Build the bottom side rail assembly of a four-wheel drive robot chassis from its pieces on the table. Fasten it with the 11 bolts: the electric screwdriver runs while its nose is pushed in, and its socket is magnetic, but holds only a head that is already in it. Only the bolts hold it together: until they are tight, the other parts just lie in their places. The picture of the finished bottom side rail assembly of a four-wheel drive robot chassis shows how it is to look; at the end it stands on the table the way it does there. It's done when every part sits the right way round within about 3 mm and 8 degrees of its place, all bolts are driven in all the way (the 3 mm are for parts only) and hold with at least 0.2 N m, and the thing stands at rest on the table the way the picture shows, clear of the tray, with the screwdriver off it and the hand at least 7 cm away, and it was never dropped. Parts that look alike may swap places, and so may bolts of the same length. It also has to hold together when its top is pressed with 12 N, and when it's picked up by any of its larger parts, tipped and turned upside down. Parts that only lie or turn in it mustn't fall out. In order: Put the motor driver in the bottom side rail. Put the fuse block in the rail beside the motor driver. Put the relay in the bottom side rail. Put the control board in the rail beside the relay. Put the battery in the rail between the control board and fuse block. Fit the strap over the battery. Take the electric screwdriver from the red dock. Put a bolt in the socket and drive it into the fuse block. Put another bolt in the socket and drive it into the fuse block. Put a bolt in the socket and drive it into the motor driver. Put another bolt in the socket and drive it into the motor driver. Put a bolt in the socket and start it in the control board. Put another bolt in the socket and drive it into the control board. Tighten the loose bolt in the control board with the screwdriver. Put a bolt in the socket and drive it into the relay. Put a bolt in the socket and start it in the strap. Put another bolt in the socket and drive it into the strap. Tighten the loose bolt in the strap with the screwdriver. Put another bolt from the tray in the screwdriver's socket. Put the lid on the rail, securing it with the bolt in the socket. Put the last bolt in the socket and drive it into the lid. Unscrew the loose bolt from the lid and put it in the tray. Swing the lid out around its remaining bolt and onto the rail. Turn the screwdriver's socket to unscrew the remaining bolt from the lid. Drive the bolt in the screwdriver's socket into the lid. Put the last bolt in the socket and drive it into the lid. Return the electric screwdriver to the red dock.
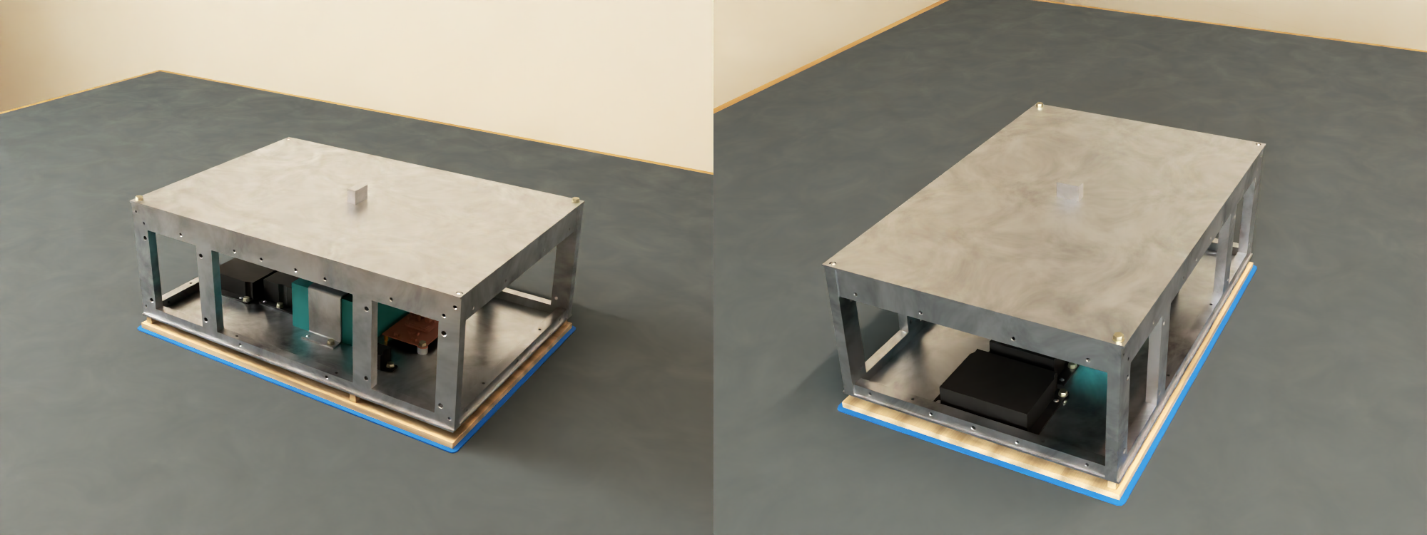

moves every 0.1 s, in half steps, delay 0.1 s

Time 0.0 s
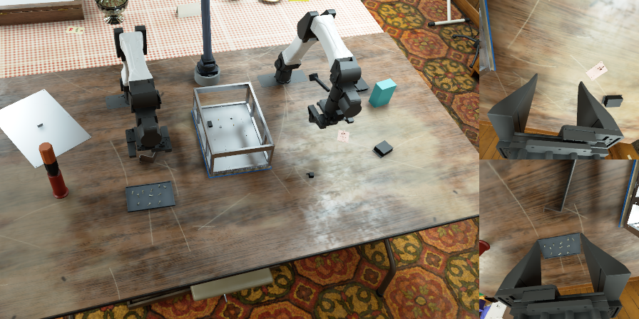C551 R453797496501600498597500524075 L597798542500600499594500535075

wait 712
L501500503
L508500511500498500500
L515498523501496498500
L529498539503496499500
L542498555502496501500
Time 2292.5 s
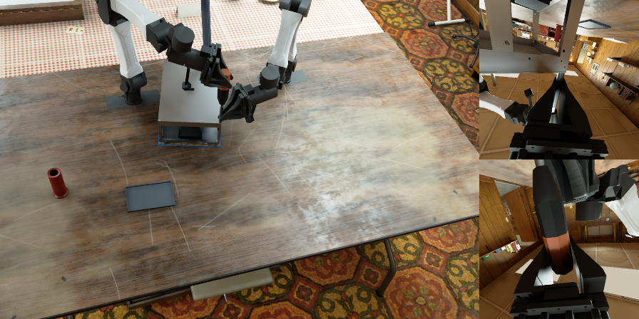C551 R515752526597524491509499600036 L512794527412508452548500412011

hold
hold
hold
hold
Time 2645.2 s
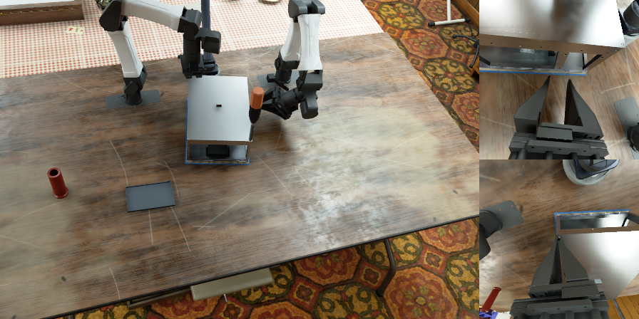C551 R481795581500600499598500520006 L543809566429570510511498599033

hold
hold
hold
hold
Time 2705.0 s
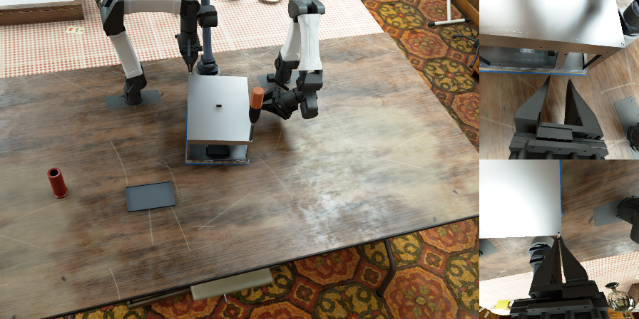C551 R482791583502600501402502481005 L543809566429570510511498599033

R498494508501504494500
R508488497501506489500
R524480483501512485500
R539472468501516480500
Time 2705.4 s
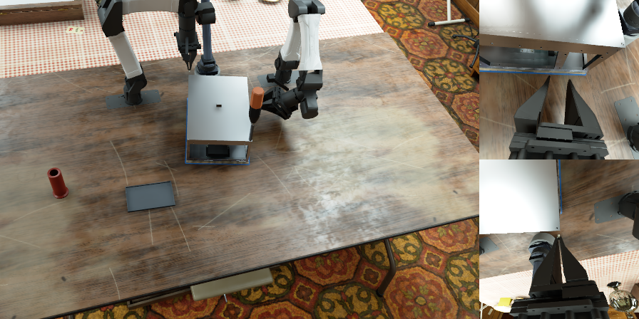C551 R481790585505600502402505482005 L543809566429570510511498599033

R547466452499522475500
R546464440498528472500
R542462438497532474500
R538460438498534477500
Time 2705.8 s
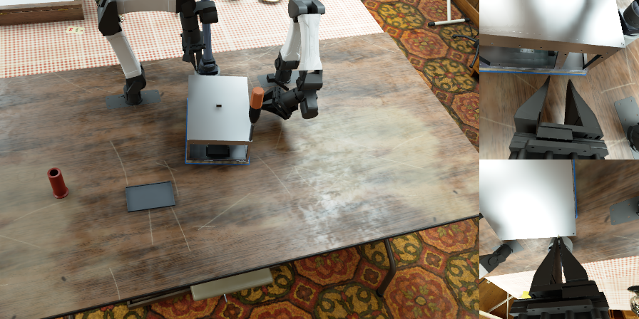C551 R488785579518598501402518493005 L543809566429570510511498599033

R531462439499536479500
R524468438498536481500
R520474438497538483500
R516478441498540486500
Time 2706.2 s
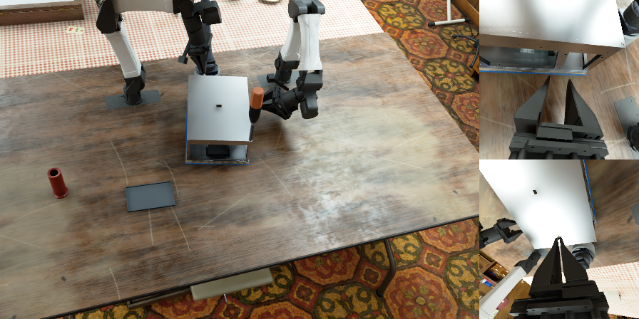C551 R495777565534594494408534518005 L543809566429570510511498599033

R513484444500540487500
R510488445502540487500
R505490446502538487500
R502490447504540488500
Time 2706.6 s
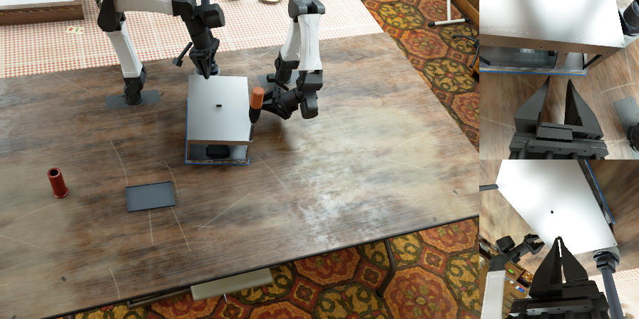C551 R498774555539591484419542540005 L543809566429570510511498599033

R499490448504540488500
R498492450504540488500
R496496451504540488500
R496500451505540491500
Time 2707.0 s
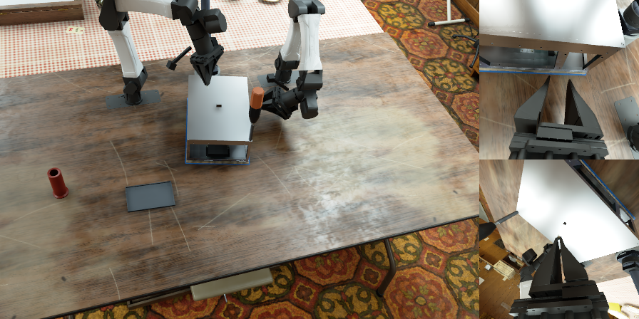C551 R498772545541588476435547560005 L543809566429570510511498599033

R493502452505540491500
R490506453505542489500
R489508452505542489500
R487510451505540489500
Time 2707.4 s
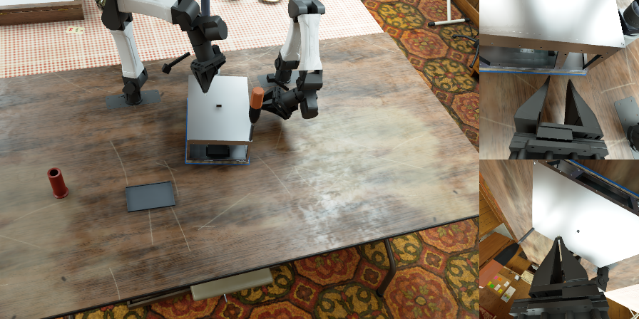C551 R496773536540586468457548576005 L543809566429570510511498599033

R485510450505540489500
R482510451505540489500
R481514453505540489500
R479514453505540489500
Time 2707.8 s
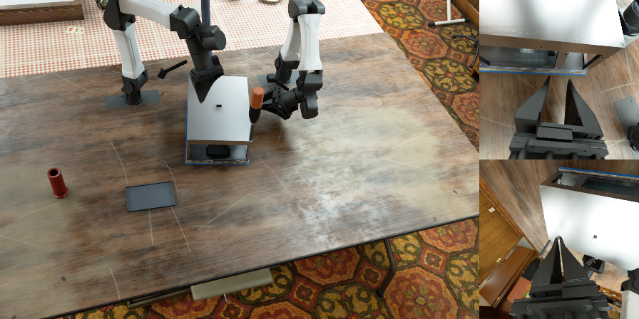C551 R494774528537585462479547586005 L543809566429570510511498599033

R477516453505540489500
R474516453505540489500
R474520453505540489500
R472522453505540489500
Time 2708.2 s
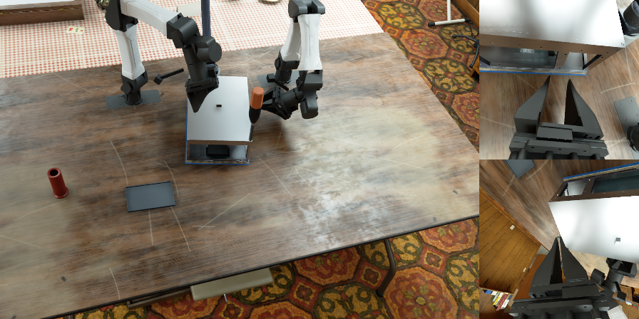C551 R489777518532584456509544590005 L543809566429570510511498599033

R468524452505540489500
R465526453505540489500
R463526454505540489500
R461528453505540487500
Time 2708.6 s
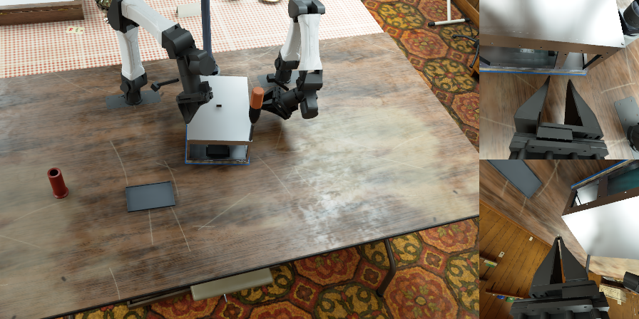C551 R484781510526584452532540586005 L543809566429570510511498599033

R462530452505540487500
R460534451505540487500
R457538447503540486500
R455542446503540486500
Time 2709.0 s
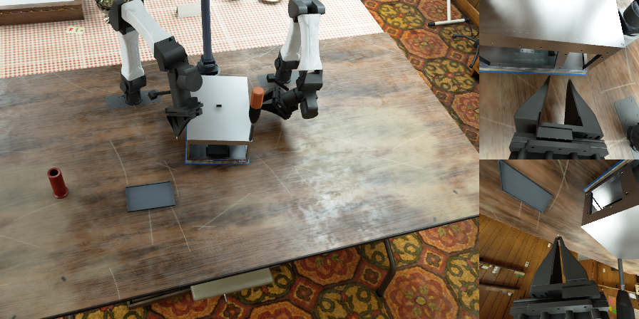C551 R475787499519583448559532574005 L543809566429570510511498599033

R455546446504538484500
R452548449502538483500
R452550449502538483500
R455554446500538482500
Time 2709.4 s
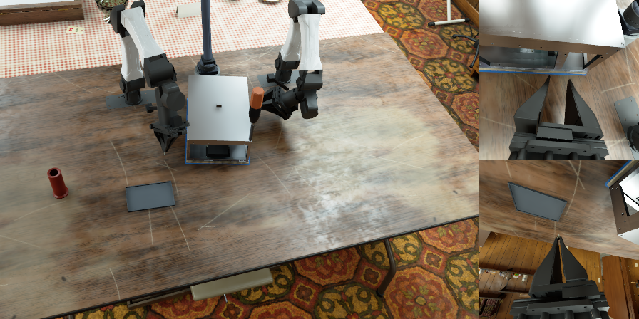C551 R466795489514583446579524557005 L543809566429570510511498599033

R460564442499536479500
R464572442498534477500
R473572446498530477500
R481568453497526479500
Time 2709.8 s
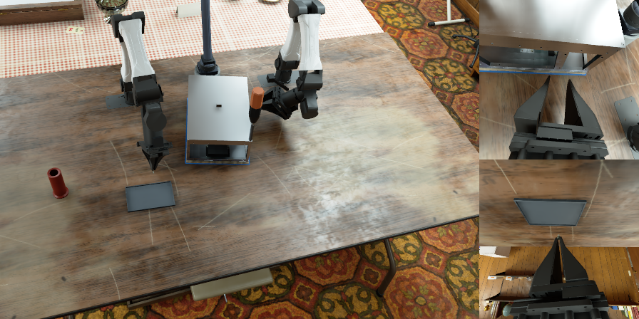C551 R459805480511581443591514539005 L543809566429570510511498599033

R490556462497518483500
R498542472497512487500
R502526483
hold
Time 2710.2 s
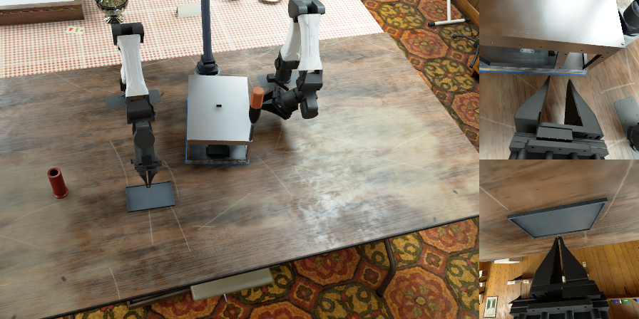C551 R455818471513579440597502524005 L543809566429570510511498599033

hold
hold
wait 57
R502502501501496498500
R503502499501490498500
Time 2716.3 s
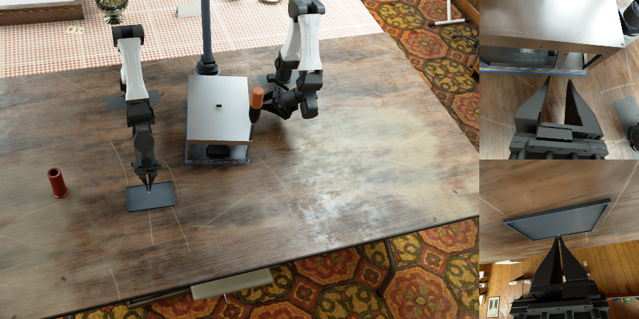C551 R456819470513578439597501523005 L543809566429570510511498599033

R503502499501482498500
R502502501502474501500
R503502504502464501500
R503504504502460501500
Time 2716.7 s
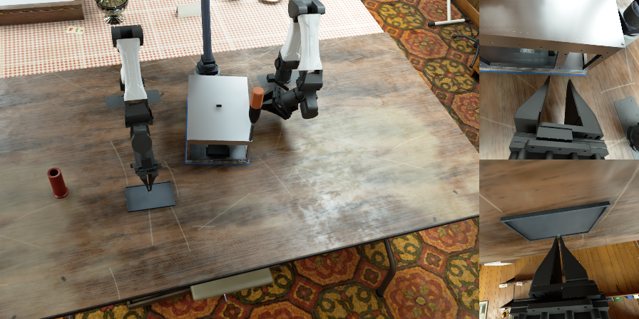C551 R456819470520578441594501533005 L543809566429570510511498599033

R503504504501458498500
R503506504501458498500
R503506504502456501500
R504504504502458501500
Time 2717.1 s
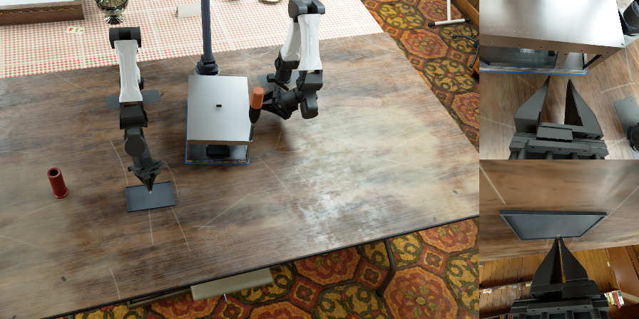C551 R456820470535579449583501556005 L543809566429570510511498599033

R503502504501462498500
R503504504501468498500
R501504503500476500500
R501502503500484500500
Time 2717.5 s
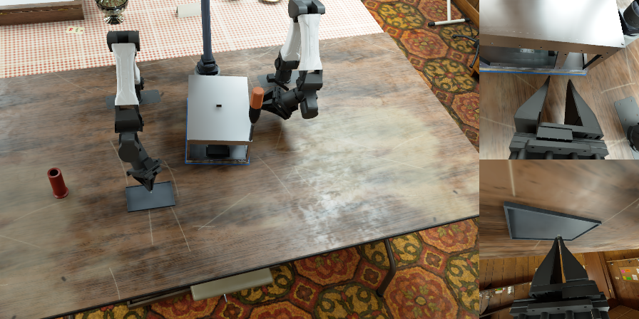C551 R457821471546579459566501575005 L543809566429570510511498599033

hold
hold
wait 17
R500502500
R500506500500498500500
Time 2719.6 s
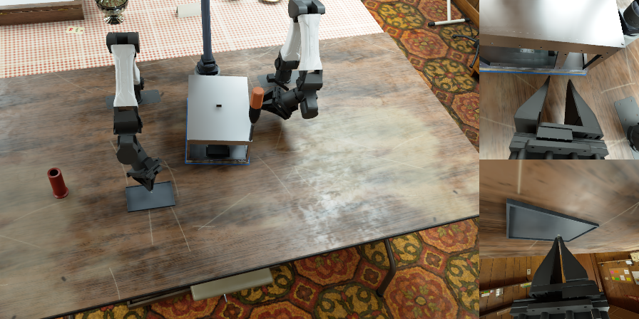C551 R457821471549579462561501579005 L543809566429570510511498599033

R497506501
R497506501
R497506501
R497506501
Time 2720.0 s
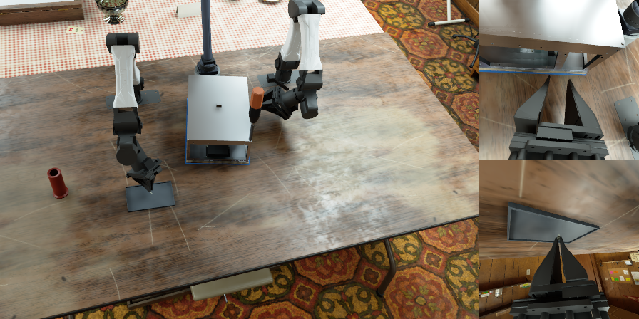C551 R456822471549579462560501580005 L543809566429570510511498599033

R497506501500498500500
R499508502
R499506502
R499504502
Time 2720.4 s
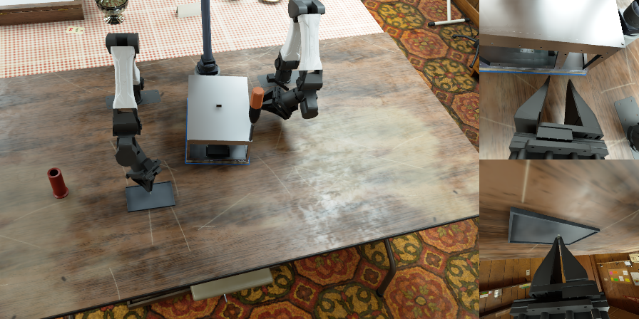C551 R456823471549579463560501580005 L543809566429570510511498599033

hold
hold
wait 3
R502502501500500500514
R502502501500500500509
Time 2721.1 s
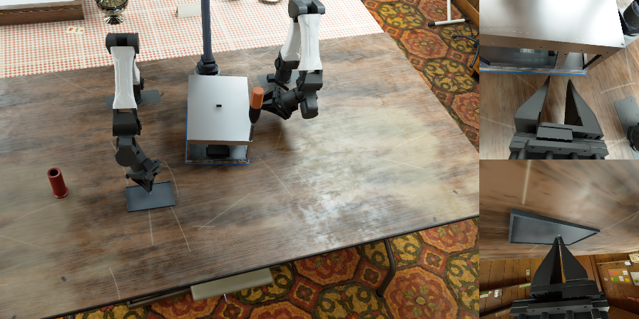C551 R456823471549579462560501580005 L543809566429570510511498599033

hold
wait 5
R500500500
R500496500
R500492500
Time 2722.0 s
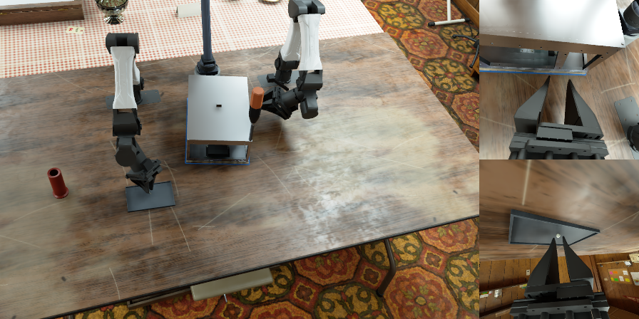C551 R456823471549579462560501580014 L543809566429570510511498599033

R498484499
R498478499
R501476498
R501478498
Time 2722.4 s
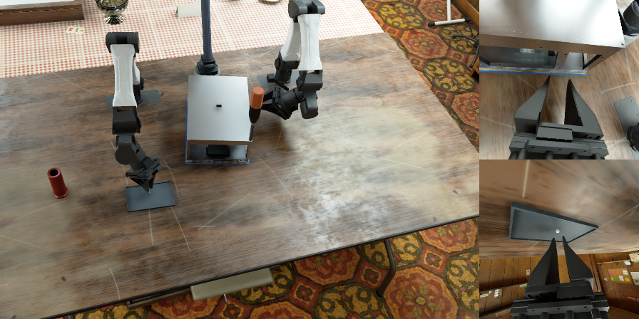C551 R456820471549579463560501580014 L543809566429570510511498599033

R501484498
R500490500
hold
hold
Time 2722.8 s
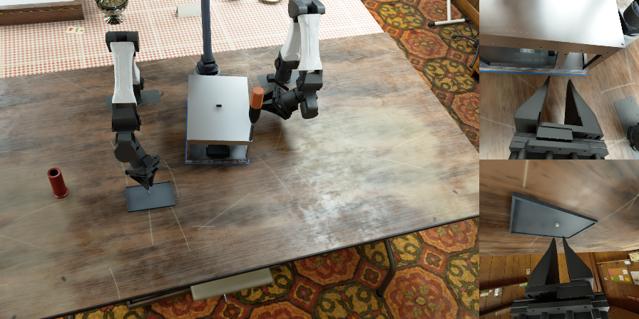C551 R456818471549579462560501580014 L543809566429570510511498599033

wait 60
R504492504501502498500 L497502501500498500500
R509482509503504495500 L494502499501496498500
R515468519505510491500 L489502499499492497500
R522450531505514489500 L485504499497488496505
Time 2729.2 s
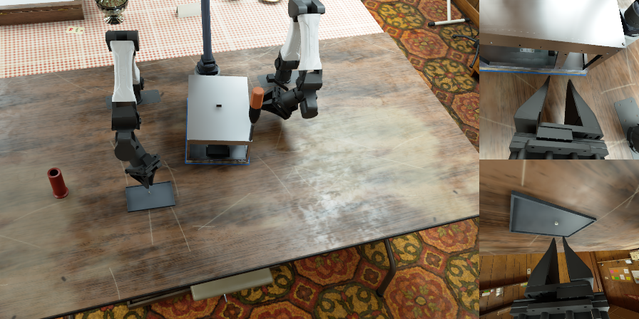C551 R456816472549579462561500579014 L543809567429570509510497599033

R530436547508518488500 L482504500499484497500
R536428561509522487500 L479504496499484497500
R541430570507524490500 L481502497499486497497
R540432576507524495500 L487502498498490499500
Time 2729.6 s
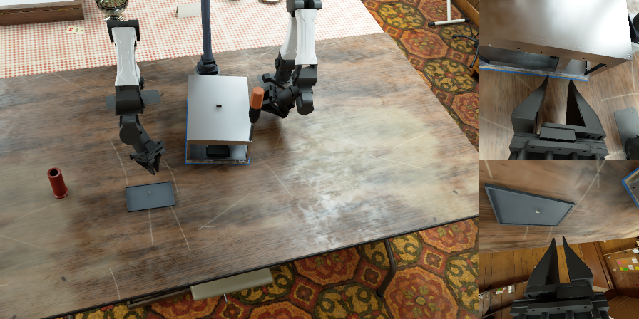C551 R461805479551576460569492572014 L540810567430572503501497600038

R540440581505524503500 L493502501
R541448583507524508505
R542458586508524515500
R543466589508524520503
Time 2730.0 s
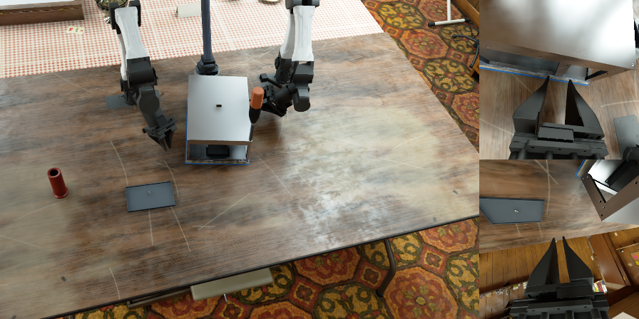C551 R470793494545578456579489560019 L538810567431572500497498600035

R545470592508526524500
R551472591509528527506
R559476588509528527500
R563482583506528523504
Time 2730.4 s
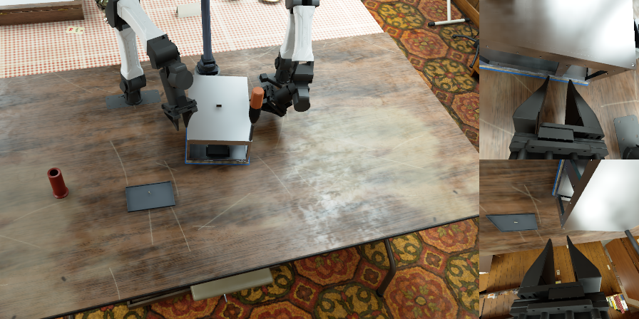C551 R480788512526586456589497546028 L538810567431572500497498600035

R566488583504530518500
R568494583504532515500
R569502582500532509500
R566510578497532501500
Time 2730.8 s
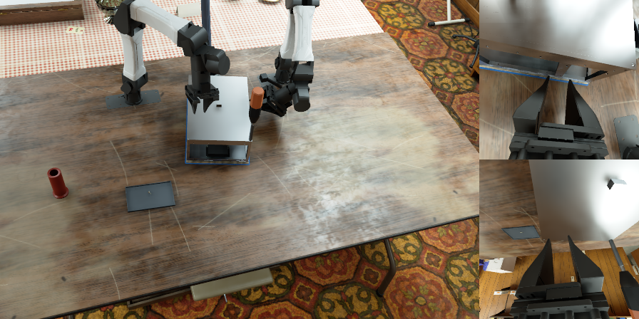C551 R493785528506590457596507528032 L538810567431572500497498600035

R559516570494530495500
R548518560494528490500
R536516545495520488500
R523512530496514489500
